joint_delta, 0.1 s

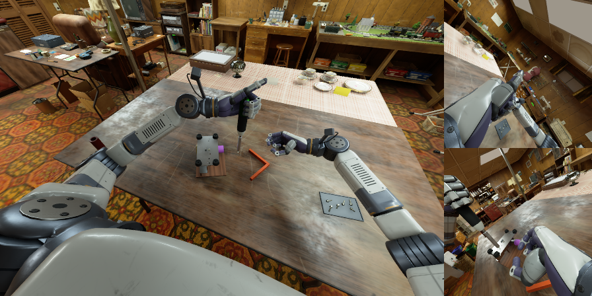R joints 49 27 -53 72 121 -59 -4, 555 8 189, -57 73 -38, 77 63 5, 7, tips 17 31 107, 18 63 107, 6 43 74, -10 40 66, -21 39 59. L joints 36 46 -32 115 108 -33 47, 501 52 394, -25 -97 -2, -97 25 -3, 0, tips 65 -95 79, 22 -35 63, 5 -33 66, -12 -32 65, -28 -42 73. Torso joints 703. Base. Head 22 49. Camera 122 29 651, 60 24 -76, 37 -93 0

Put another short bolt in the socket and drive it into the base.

R549492462504445478509501t500500500i500500500m500500500r500499499l500500500 L439534571503576458427500t499499500i500496496m500496493r501497496l500500499 E499500
